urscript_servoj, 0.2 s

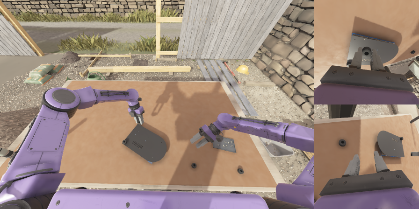R joints 98 63 42 101 -14 -69 28, 365 -224 121, -36 67 -65, 31 74 60, 44. L joints 98 21 45 72 -24 -73 -153, 514 132 109, -30 -17 -94, -33 -90 27, 27. Torso joints 819. Base. Camera 127 1 770, 64 1 -77, 2 -100 0
servoj([1.7153, 1.0989, 0.7335, 1.7559, -0.2376, -1.2092, 0.4968]) # right
rq_move(137) # right
servoj([1.7151, 0.3578, 0.7842, 1.2635, -0.4177, -1.2753, -2.6657]) # left
rq_move(182) # left
set_torso([0.819])
set_base([0.000, 0.000, 0.0000])

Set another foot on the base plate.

servoj([1.8595, 1.0518, 0.6158, 1.9108, -0.6064, -1.0722, 0.6231]) # right
servoj([1.7681, 0.3682, 0.7180, 1.4224, -0.7639, -1.0475, -2.7860]) # left
rq_move(206) # left
set_torso([0.823])
